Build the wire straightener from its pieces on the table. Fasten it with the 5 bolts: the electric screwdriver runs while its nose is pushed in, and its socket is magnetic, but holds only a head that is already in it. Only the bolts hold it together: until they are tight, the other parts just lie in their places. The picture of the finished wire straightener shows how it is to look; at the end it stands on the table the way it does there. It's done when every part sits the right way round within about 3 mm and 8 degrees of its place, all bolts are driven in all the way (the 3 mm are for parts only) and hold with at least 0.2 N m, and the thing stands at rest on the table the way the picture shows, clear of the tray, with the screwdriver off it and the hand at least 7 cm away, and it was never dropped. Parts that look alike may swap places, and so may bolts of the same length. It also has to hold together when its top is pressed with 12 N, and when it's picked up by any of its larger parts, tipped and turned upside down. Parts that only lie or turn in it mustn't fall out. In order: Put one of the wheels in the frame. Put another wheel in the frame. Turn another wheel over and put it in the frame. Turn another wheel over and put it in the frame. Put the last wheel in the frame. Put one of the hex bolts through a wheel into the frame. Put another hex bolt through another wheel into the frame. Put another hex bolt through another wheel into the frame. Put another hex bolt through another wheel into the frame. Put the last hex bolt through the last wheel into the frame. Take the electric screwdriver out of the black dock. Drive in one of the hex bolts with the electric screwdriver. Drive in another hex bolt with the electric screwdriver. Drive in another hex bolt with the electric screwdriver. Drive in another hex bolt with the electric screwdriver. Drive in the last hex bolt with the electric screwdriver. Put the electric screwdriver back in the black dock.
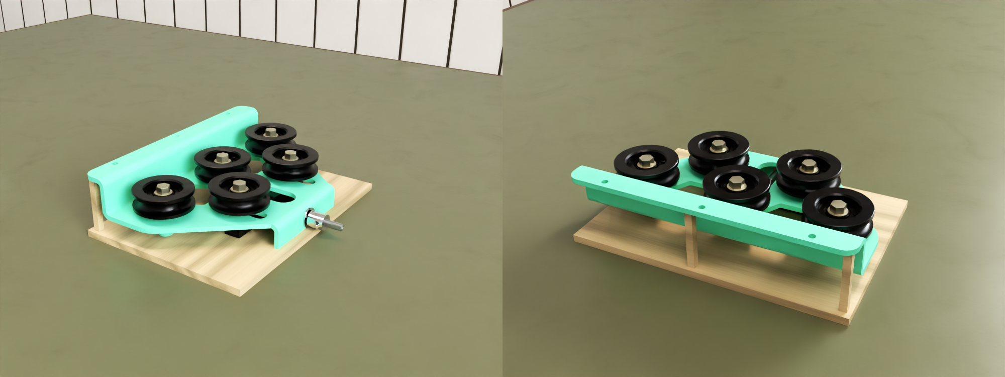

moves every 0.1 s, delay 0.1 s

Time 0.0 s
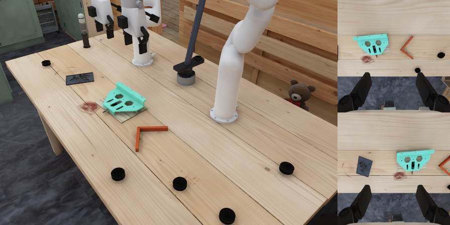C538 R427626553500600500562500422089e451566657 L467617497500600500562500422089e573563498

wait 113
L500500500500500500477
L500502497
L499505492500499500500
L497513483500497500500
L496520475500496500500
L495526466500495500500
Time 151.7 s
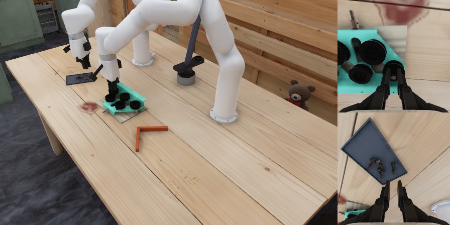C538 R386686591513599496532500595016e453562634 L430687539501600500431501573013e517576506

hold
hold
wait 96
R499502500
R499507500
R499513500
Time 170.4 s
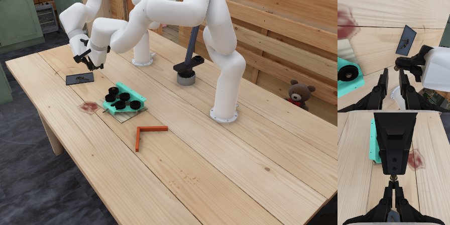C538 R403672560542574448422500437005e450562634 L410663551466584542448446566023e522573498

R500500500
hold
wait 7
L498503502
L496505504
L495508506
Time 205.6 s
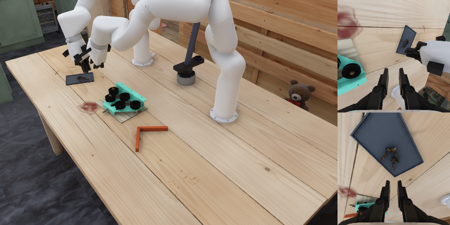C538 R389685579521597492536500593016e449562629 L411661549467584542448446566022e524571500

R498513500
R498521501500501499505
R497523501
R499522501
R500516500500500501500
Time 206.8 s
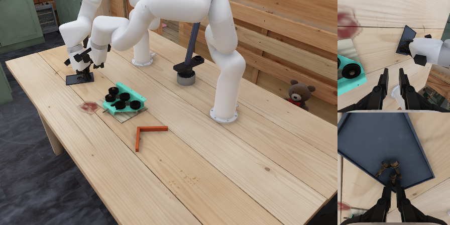C538 R388698580521597492536500593010e443565618 L411661549467584542448446566022e524571500

R500500500500500500489
hold
hold
hold
hold
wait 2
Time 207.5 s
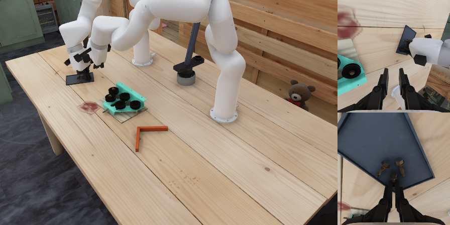C538 R388698580521597492536500593005e443565618 L411661549467584542448446566022e524571500

hold
hold
hold
hold
hold
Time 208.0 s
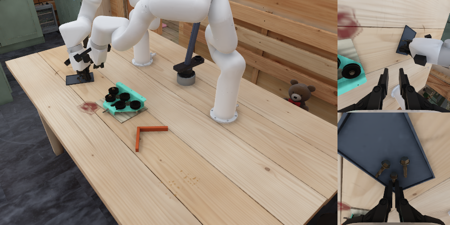C538 R388698580521597492536500593005e443565618 L411661549467584542448446566022e524571500

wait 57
R500495500 L499499500
R500490500500499500500 L499498501
R499484499496491500500 L497501503
R500483498492480500500 L496507505
R499482498489472501500 L497508504
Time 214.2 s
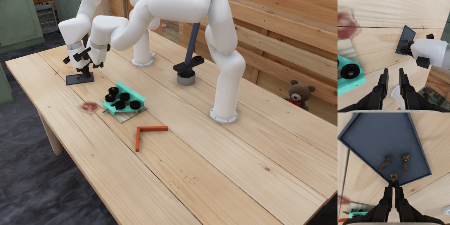C538 R389695580522597491532501595005e444564621 L410660550467584542448446566022e524572501

R502484497488468501500 L499504502
R501485497486468502500
R502485496486468503500
R503485495485467504500 L500500500
R504486494485467504500
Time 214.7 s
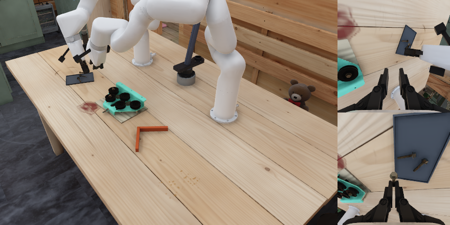C538 R389685578525595481471526592005e448563627 L409662551467584542448446566022e522573501

R505487494485468504500
R505486493485468505500
R506487493484468506500
R506488492484468507500
R507489491483469508500
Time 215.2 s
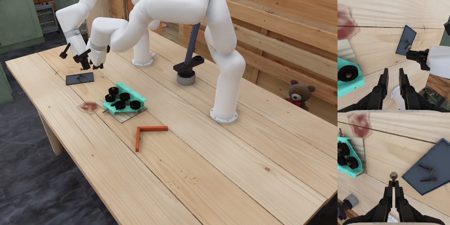C538 R392678574530591471424541551005e450562632 L409662551467584542448446566022e522573501

R508489489483470508500
R508489489483470509500
R508489489483469510500e501500510
R507489489483470510500
R508491490483471510500
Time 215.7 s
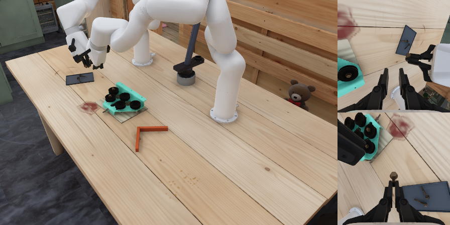C538 R395673569533587463406534496005e452562636 L409662551467584542448446566022e522573501

R508491490482472511500
R507493490482473512500
R508499488484477511500
R510504486488483508500
R510509488494491504500
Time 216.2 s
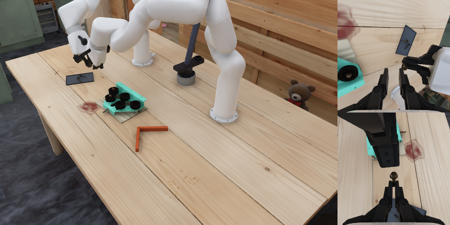C538 R400670563537581454419504442005e453562639 L409662551467584542448446566022e522573501

R507510491
R504508496
R501504499500500500500
hold
R500500500
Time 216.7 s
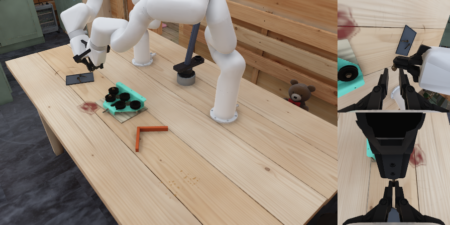C538 R403673559538580453422501438005e451562636 L409662551467584542448446566022e522573501

hold
hold
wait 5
L499501501
L498503502
L497506503
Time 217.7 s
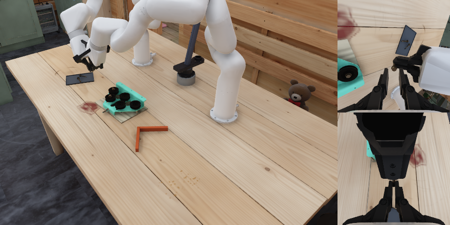C538 R402673559538580453422501438005e451562636 L409663551467584542448446566022e522573501

L496508503
L495508504
L496508505
L496505504
hold
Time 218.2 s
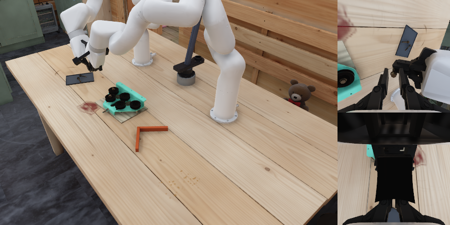C538 R402673559538580453422501438005e451562636 L407667553467584542448446566022e519575501

hold
hold
L501500501501500500477
hold
L500501500500500500500
hold
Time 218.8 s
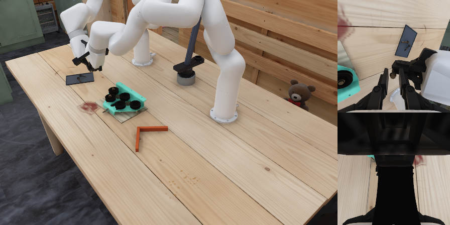C538 R402673559538580453422501438005e451562636 L407667554467584543448446566021e518576501

hold
hold
hold
hold
hold
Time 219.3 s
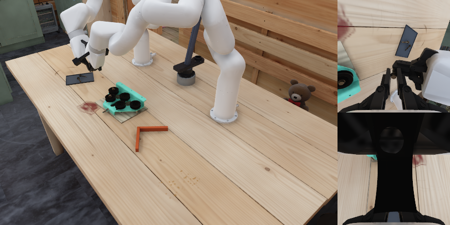C538 R402673559538580453422501438005e451562636 L407667553467584543448446566013e518576501

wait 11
R501500500500499500514
hold
hold
hold
hold
hold
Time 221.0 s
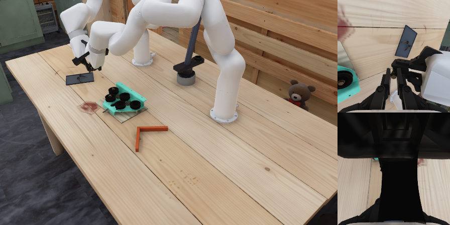C538 R403673559538580454422501437020e451562635 L407667554467584543448446566013e518576501

R499500500
R497496502 L502496498
R494492505500501500500 L505492495498500500500
R491486508504507498500 L514491489493498498500
R492484510510515495500 L527495484488497495500
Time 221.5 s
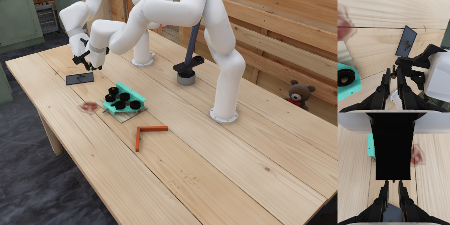C538 R401671561538580454421501438020e452562637 L408665552466585541447447567013e519575501

R491485510515522493500 L538500479484496494500
R492490510518527492496 L543506476481495494500
R492493510519530492500 L547510475480495493500
R491496511518531492500 L547510475480495493500
R491499513518533493500 L548509474479494494500
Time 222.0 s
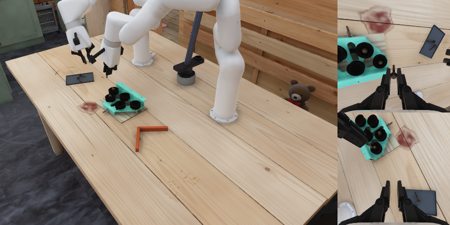C538 R397665566530588463405525482016e456562643 L429667541474596511438474574013e534567507

R492502513518533494500 L547510477480494494500
R493505513517533495500 L539513482483496495500
R492508514516534496500 L529518487488497496500
R491510514515535497500 L518520494
R491512514514535498500 L507517498498499499500
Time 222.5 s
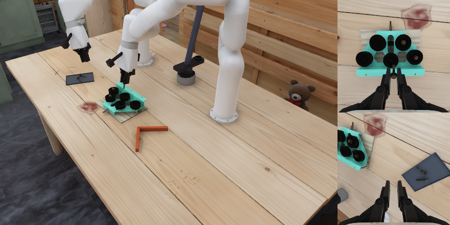C538 R392667573520595475417530547016e459562643 L448674531481596482431500573013e545563508

R492513514514535498500 L501510499
R492511514513535499500
R492510513512535501500
R491511514511536502500 L500500500
R491513513510536503500
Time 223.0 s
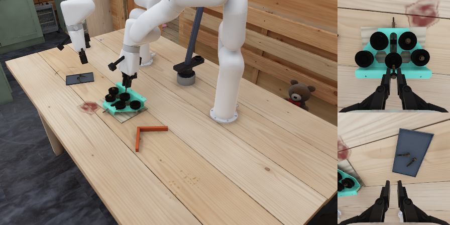C538 R388673580511599487458516589016e460562639 L449677531481596481431501572013e543564509

R491514513510536504500
R493516511508532504500
R495518509506524504500
R498519507504515502500
R499516503
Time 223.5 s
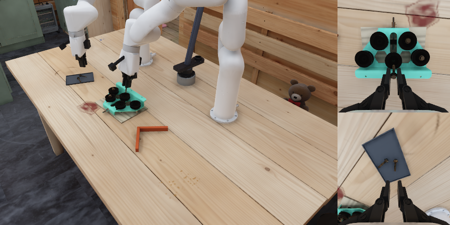C538 R384681586501600499514501599016e457561635 L449677531481596481431501572013e543564509

R499510501
hold
hold
hold
hold
hold
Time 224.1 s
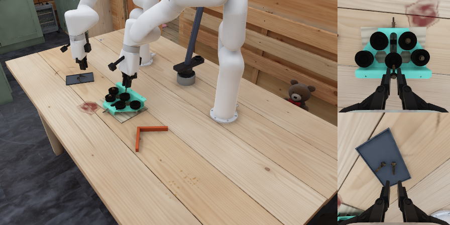C538 R384685587500600500519499598016e455562632 L449677531481596481431501572013e543564509

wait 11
L499501499
L497503496
L496506494
L496507494
L498508496
L498506498
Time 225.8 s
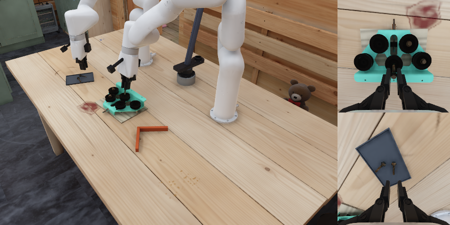C538 R384685587500600500519500598016e455562632 L448679529482597481431501572013e541564508

L500505499
L500502500
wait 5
L500500500
L500501500
hold
hold
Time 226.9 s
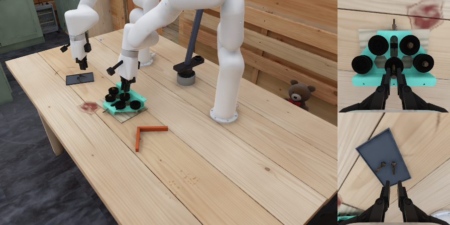C538 R384685587500600500519500598016e455562632 L447681528481596481431501572013e540565508

L501501500
hold
L501501501500500499500
hold
L501501501
hold
L502501501
L500501499502500498500
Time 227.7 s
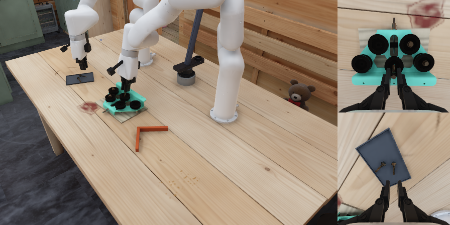C538 R384685587500600500519500598016e455562632 L448682529482597481431501572013e540565508

L498499498505500495500
L497499497507500493500
L496499497508500492500
L496501496509500491500
L496501496509500491500
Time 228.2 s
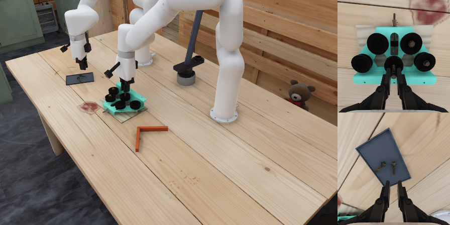C538 R384685587500600500519500598016e455562632 L447682528491599490431501572013e537565507

L496501497507500493500
L498501499
hold
hold
hold
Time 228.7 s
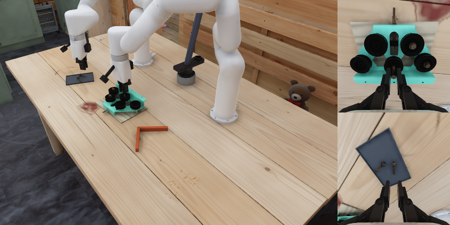C538 R384685587500600500519500598016e455562632 L446682527501600499431501573013e534567506

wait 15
L500501500
L500502500
L500504500
L500504500
L500505499
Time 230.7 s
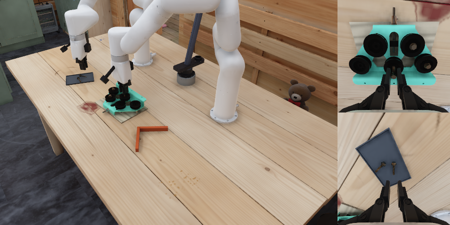C538 R384685587500600500519500598016e455562632 L446683527500600499431501573013e533567506

L499504498
L498503498
L496501498
L496500498
L497500497
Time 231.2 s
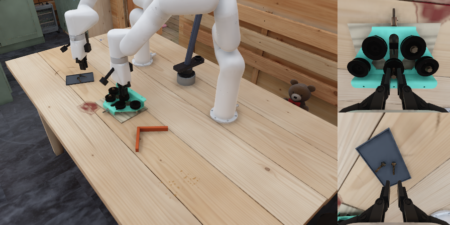C538 R384685587500600500519500598016e455562632 L445685526501600499431501573013e532568506

L498500497
L499501499
hold
L500502501
L500502500
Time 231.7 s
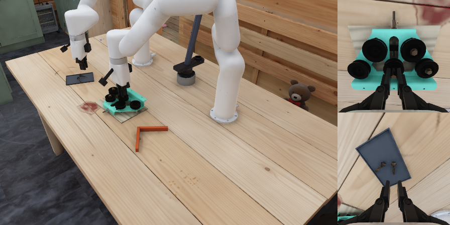C538 R384685587500600500519500598016e455562632 L444685525500600499431501572013e531568505

L500502500
L500502500
hold
L500502500
hold
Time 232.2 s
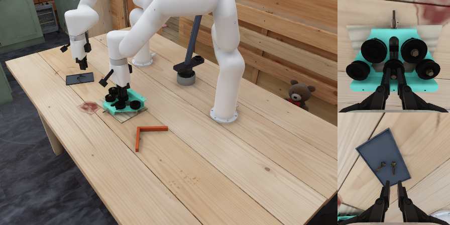C538 R384685587500600500519500598016e455562632 L444686525500600499431501573013e530568505

L500502500
hold
L500502500
L500502501
hold
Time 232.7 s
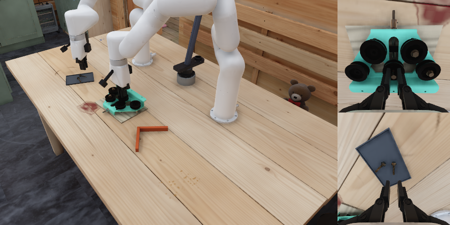C538 R384685587500600500519500598016e455562632 L444687525500600499431501573013e530568505

L500501500
hold
hold
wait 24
R499504500
R498509500
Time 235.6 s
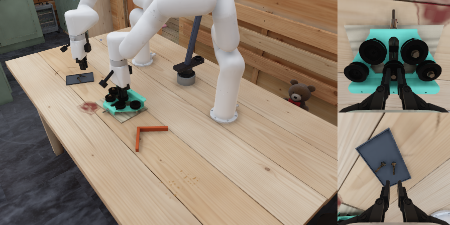C538 R384685587500600500519500598016e455562632 L444687525500600499431501573013e529569505

R498518500500501500500
R497524501
R499525501
R499520501499500501500
R500514499
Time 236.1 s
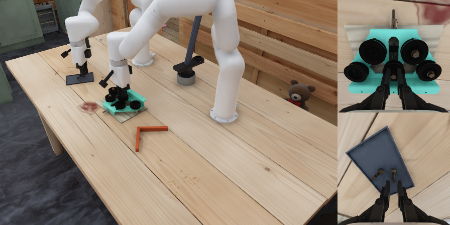C538 R383695587501600501520499598016e447563626 L444687525500600499431501573013e529569505

R500510500
R499505499
hold
hold
R500500500
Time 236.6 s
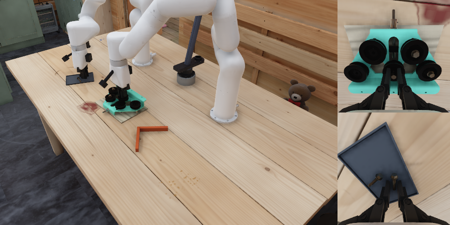C538 R382699587500600500520500598016e444564624 L444687525500600499431501573013e529569505

hold
hold
R500500500500500500484
hold
hold
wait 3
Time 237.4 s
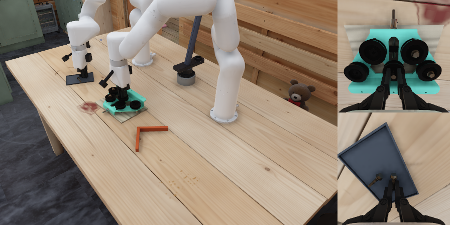C538 R382699587500600500520500598005e444564624 L444687525500600499431501573013e529569505

hold
hold
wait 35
L500500500500500500514
L500500500500500500511
hold
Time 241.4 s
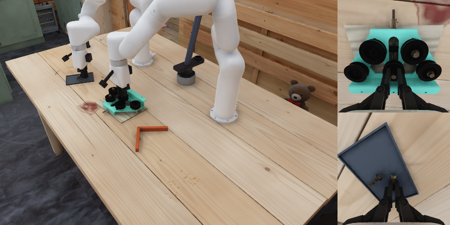C538 R382699587500600500520500598005e444564624 L444687525500600499431501573014e529569505

hold
hold
hold
R500497500 L500497500
R500492500 L501491500
R500485500498495499500 L498481502502500501500
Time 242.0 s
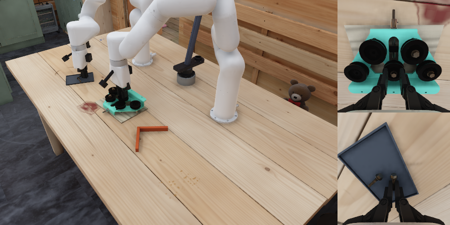C538 R383699587500600500520500598005e444563624 L444687525500600499431501573024e530569505

R501481500495483496500 L493470505506501504500
R502478498491472495500 L485463510510502508503
R503480496489467495500 L476464518514503511503
R504481494488465496500 L467468524516503513503
R506483492487464496500 L460471527515503513495
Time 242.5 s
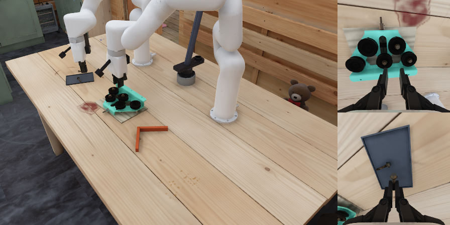C538 R383689586507599490486511598005e451562630 L438672530491599512434485573028e537565505

R506483491485464498500 L456474529515503513500
R507485491484465499500 L455478530514503512500
R508486489482466500500 L458483528513502511500
R510488487481466501500 L465492527510502509500
R511489486481466503500 L474502521507501507500
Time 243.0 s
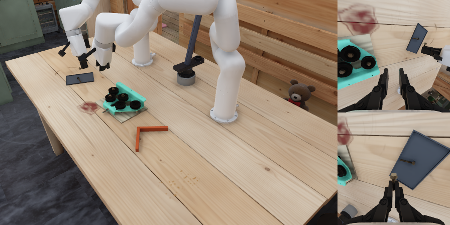C538 R386682582520595474437532571005e453562633 L419660543473590535443456569023e530568504

R510489485480467505500 L484508515
R511490484479468505500 L493509508
R511490484478469506500 L498506504
R512489484477470507500
R511488484476471509500
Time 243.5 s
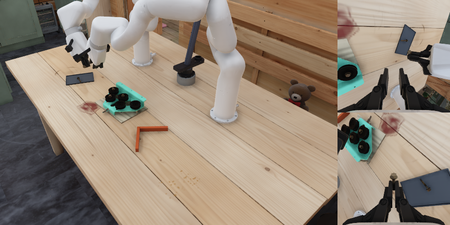C538 R392676575533584458409541509005e452562632 L409662551467584543448446566023e523572503

R512491485476473509500
R511492485475474511500
R512496485476476510500
R512500483481482508500
R513505483488489505500
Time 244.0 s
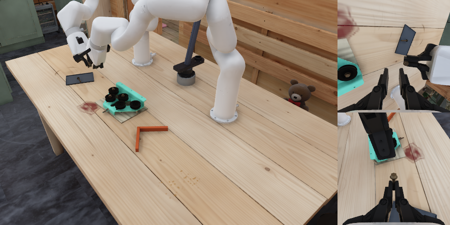C538 R398671566544570444414514451005e449562631 L409662551467584543448446566023e523572503

R510508486494495503500
R507509491498499501500
R503504495
hold
hold
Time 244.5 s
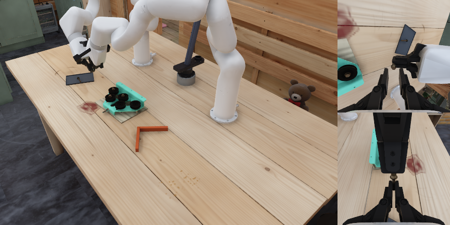C538 R403674559548564440422500438005e446563627 L409662551467584543448446566023e523572503

hold
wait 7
L499501500
L498504501
L496508503
L495511504
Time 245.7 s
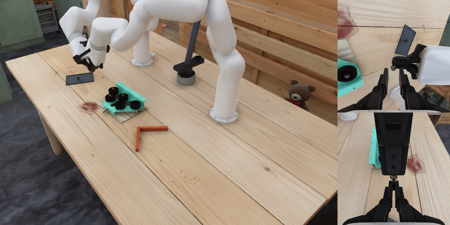C538 R403673559548564440422500438005e447563627 L409663552467584543448446566023e522573503

L495511504
L495509504
L497507504
L498504502
hold
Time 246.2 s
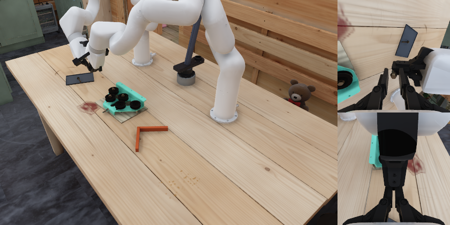C538 R403673559548564440422500438005e447563627 L407668554467584543448446566023e518575504

hold
L501500500500500500477
hold
L500500500
hold
